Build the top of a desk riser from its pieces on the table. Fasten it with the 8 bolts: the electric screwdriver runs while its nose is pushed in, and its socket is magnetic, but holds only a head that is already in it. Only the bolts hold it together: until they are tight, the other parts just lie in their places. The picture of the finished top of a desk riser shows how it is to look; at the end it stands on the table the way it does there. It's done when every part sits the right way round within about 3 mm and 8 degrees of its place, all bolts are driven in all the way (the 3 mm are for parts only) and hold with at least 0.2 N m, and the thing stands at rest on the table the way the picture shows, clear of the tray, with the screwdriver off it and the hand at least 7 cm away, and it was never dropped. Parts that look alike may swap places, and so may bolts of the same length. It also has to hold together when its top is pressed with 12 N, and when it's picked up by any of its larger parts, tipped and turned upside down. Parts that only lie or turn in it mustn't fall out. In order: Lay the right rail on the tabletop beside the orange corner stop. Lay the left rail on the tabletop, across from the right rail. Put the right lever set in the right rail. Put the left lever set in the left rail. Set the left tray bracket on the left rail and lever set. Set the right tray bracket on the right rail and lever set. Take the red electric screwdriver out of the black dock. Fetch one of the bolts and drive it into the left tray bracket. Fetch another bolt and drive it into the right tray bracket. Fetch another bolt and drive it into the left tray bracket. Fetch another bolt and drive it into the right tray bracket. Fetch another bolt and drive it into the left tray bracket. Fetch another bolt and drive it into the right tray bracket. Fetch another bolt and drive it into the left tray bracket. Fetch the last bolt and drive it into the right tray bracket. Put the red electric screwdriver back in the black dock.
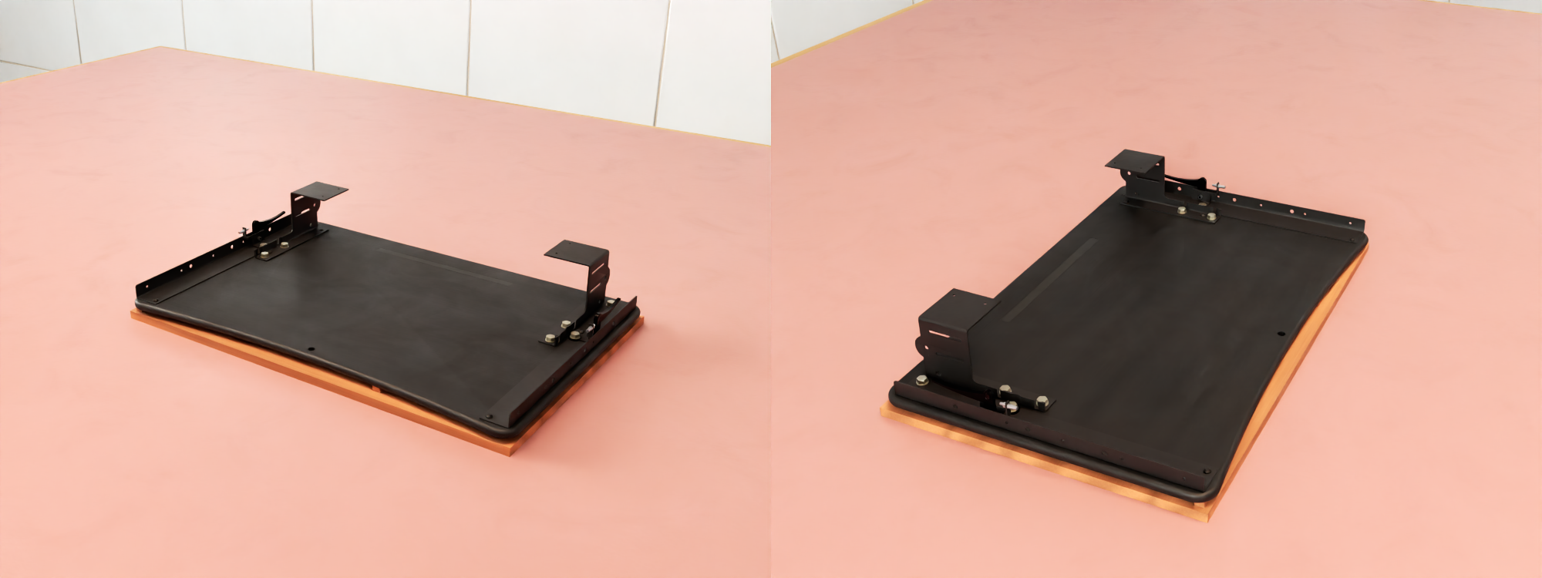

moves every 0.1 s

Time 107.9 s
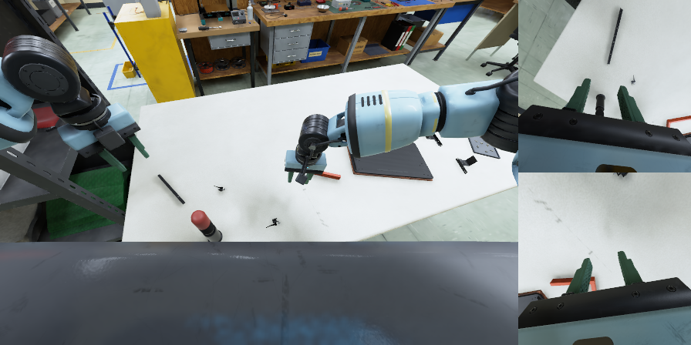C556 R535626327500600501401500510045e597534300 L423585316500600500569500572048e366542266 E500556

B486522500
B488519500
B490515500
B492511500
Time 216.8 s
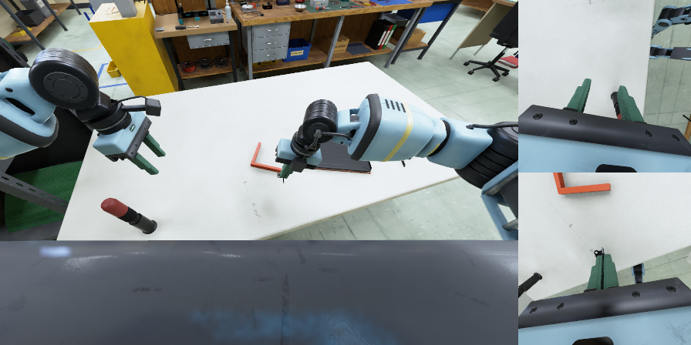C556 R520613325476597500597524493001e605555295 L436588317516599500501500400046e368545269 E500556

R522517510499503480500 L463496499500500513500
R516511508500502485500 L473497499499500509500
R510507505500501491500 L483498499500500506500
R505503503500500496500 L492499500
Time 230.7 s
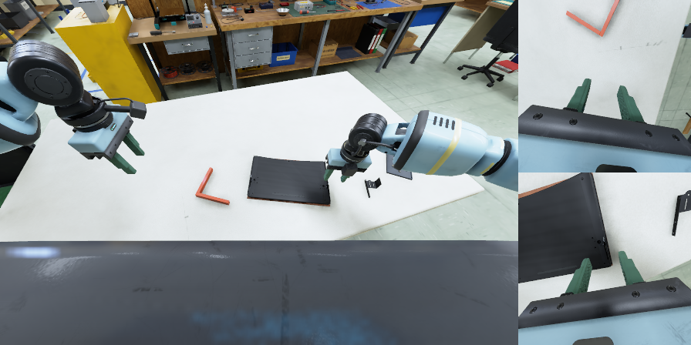C556 R566626330498600500599502490047e624553280 L423586317501600500501500400046e366544266 E500556

R500492500
hold
hold
hold
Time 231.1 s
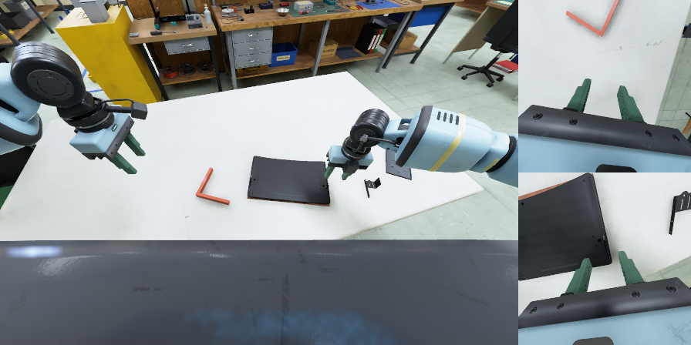C556 R566625330498600500599502490047e624552281 L423587317501600500501500400046e366544266 E500556

hold
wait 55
B501498500
B501494500
B502490500
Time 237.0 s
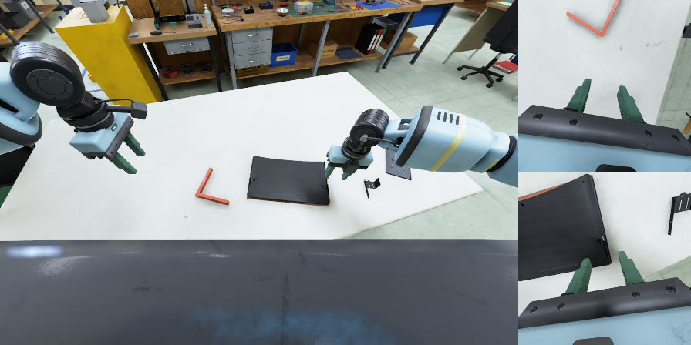C556 R566625330499600500599501490047e624552281 L424587317501600500501500400046e367544266 E500556

B503487500
R501500500 B505484500
B505481500
B506478501
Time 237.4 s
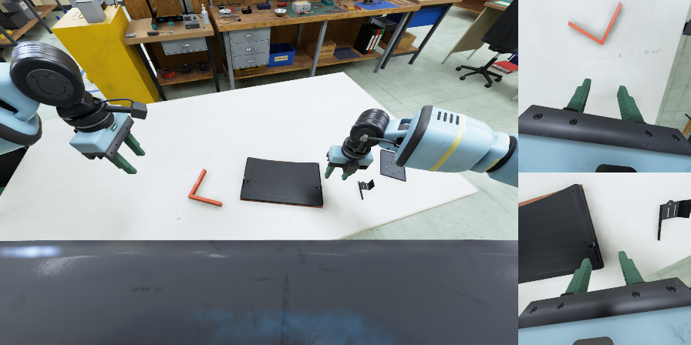C556 R566625330499600500599501490047e624552281 L423587317501600500501500400046e366544266 E500556

B507475501
B507472500
B507470500
B508468500
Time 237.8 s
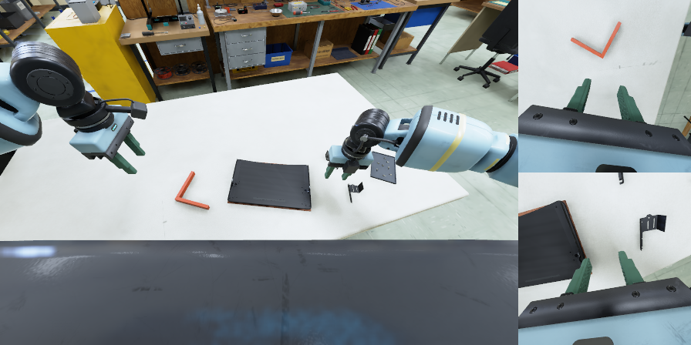C556 R566625330499600500599501490047e626552281 L423587317501600500501500400046e368544266 E500556

B509466500
B510465501
B510464501
B510463500
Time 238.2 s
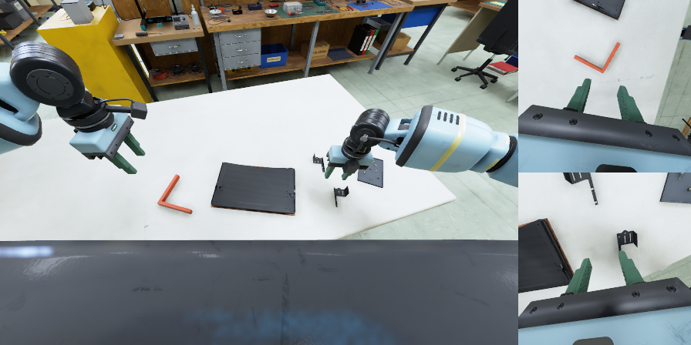C556 R566625330498600500599501490047e624552281 L423587317501600500501500400046e366544266 E500556

B510462500
B510462501
B510462501
B509462500
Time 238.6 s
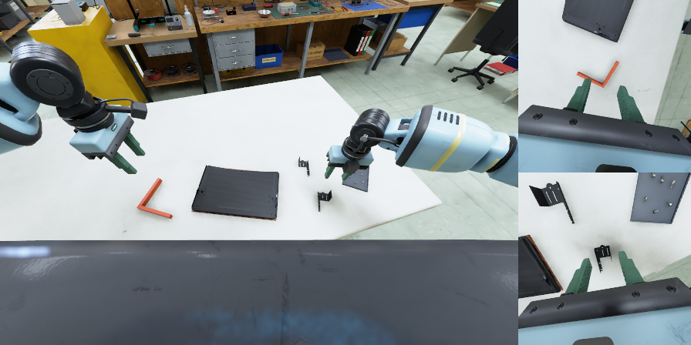C556 R566625330498600500599502490047e624552281 L423587317501600500501500400046e366544266 E500556

B509463500
B509465500
B509466501
B509468501
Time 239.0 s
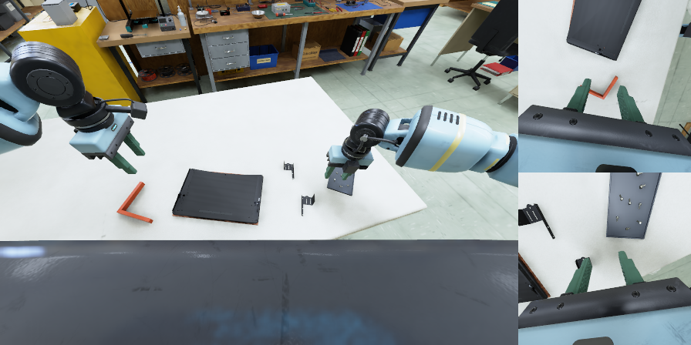C556 R566625330498600500599502490047e626552281 L423587317501600500501500400046e368544266 E500556

B508469500
B507471500
B507474500
B506477500
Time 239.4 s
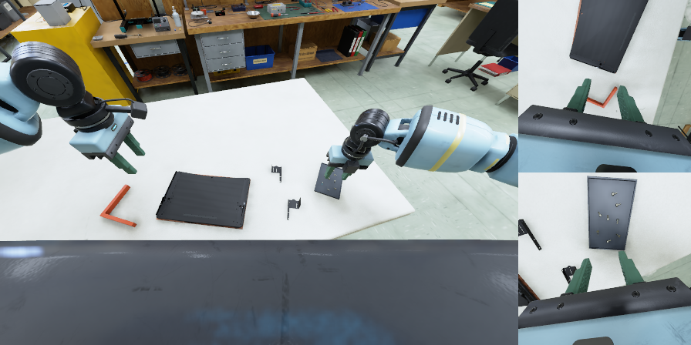C556 R566625330498600500599502490047e625552281 L423587317501600500501500400046e367544266 E500556

B505480500
B504484501
B504487501
B503490500
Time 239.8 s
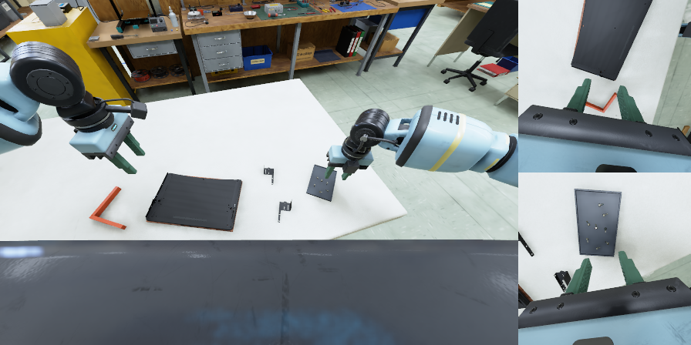C556 R566625330498600500599502490047e624552281 L423587317501600500501500400046e366544266 E500556

B502493500
hold
hold
hold
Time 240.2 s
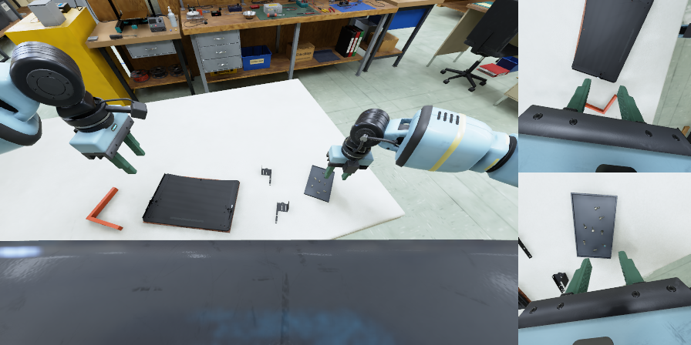C556 R566625330498600500599502490047e624552281 L423587317501600500501500400046e366544266 E500556

hold
hold
hold
hold
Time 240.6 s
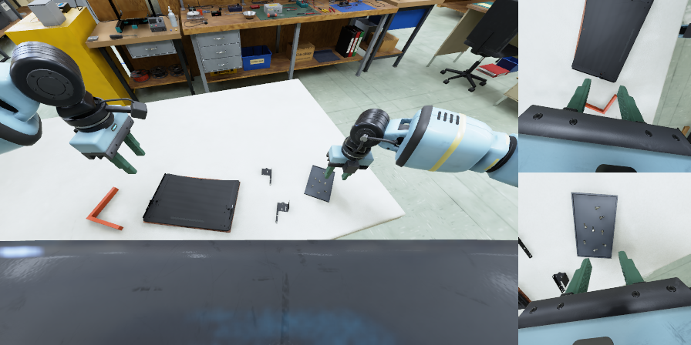C556 R566625330498600500599501490047e624552281 L423587317501600500501500400046e366544266 E500556

hold
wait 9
R501498499500500500504 L502501501500500500504
R502494497 L506503502500500499500
R504486495 L512507505500500497500
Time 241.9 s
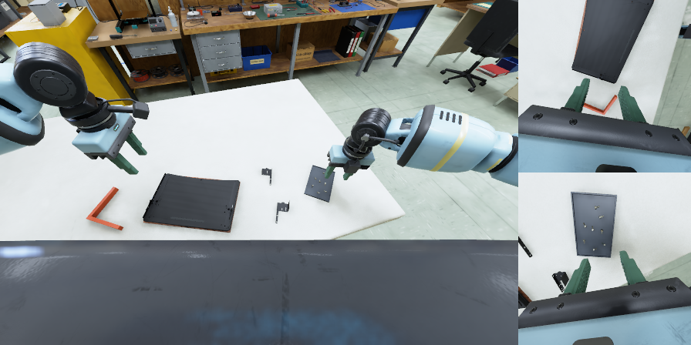C556 R567623330499600500599501490051e625552280 L425587318502600500501500400050e367544267 E500556

R507477492 L519512510500501495500
R511468488 L527516514500501494503
R514462485500500499500 L533519516500501492500
R515459484500500499506 L538521518500501491504
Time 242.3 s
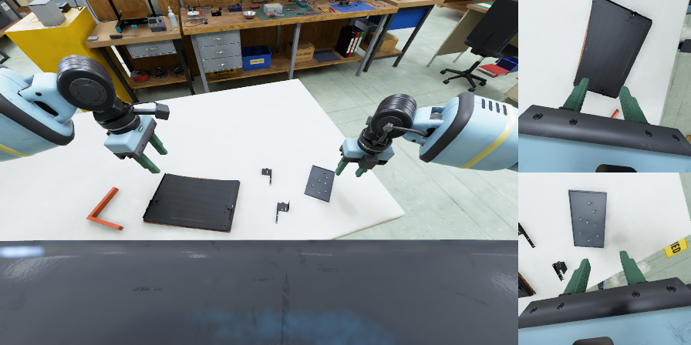C556 R571610325499600500599501490051e630546274 L436594323511599500499500400053e372548273 E500556

R515458484 L539522519500501491500
R513460486499500500503 L540523520500501491503
R511465487499500499500 L540524520500501491500e522514520
R509472490e506487490 L539524520500501491504
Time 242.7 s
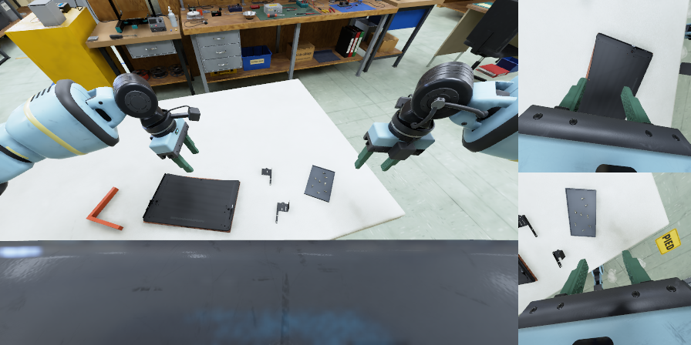C556 R577593318500600500599500490059e635540267 L453604332524597498498499400060e381555283 E500556

R507480493 L538524519500501491500
R504488496 L539523520500501491503
L538524520500501491500
L538523521501501491504
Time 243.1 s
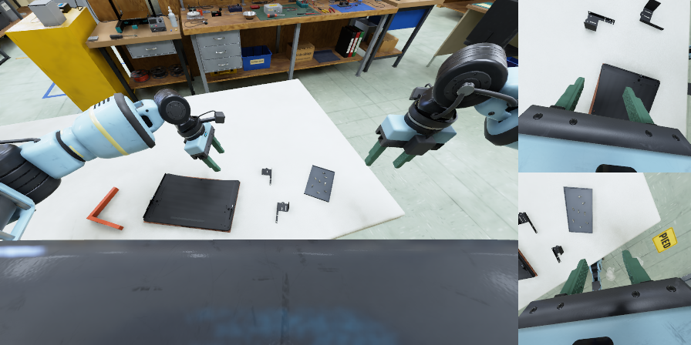C556 R579587316500600500599500490059e637538265 L471615341537593497496498400067e393564290 E500556

L537522521501501491500
R500500500 L537522520500501490503
L537522520500501490500
L535520519500501492500
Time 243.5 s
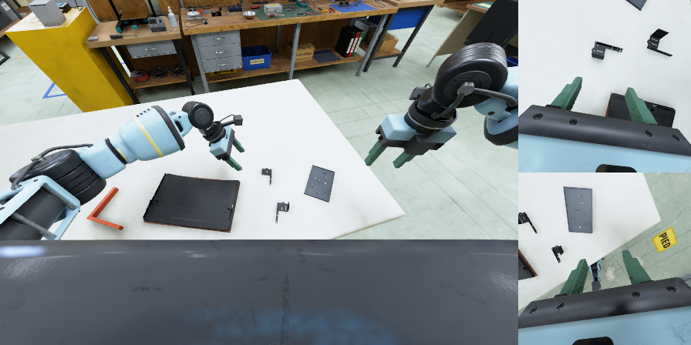C556 R579587316500600500599500490059e637538265 L487625350550586496494499400074e408572295 E500556

L531517516501501493500
L524514512501500494503
L516510508500500496500
L509505505500500498500
